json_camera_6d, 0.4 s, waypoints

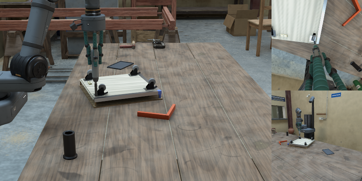R -173 -122 1728, 1 95 31, 94 9 -32, 33. Base. Camera 649, -1 -94 -33
{"arm": {"position": [-0.173, -0.122, 1.728], "rotation": [0.330, -0.295, 0.897, 0.944, 0.092, -0.317], "gripper": 0.033}, "base": [0.000, 0.000, 0.000]}

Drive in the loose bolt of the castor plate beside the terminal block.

{"arm": {"position": [-0.173, -0.118, 1.730], "rotation": [0.330, -0.295, 0.897, 0.944, 0.095, -0.317], "gripper": 0.019}, "base": [0.000, 0.000, 0.000]}
